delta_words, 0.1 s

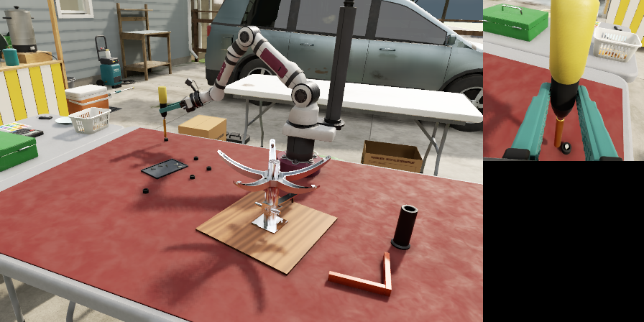R -325 406 1459, -94 33 9, 9 0 100, 29. Camera 557, 1 40 92, 100 -3 0

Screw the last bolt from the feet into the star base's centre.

R up 1 away 3 tipaway 0 close 29
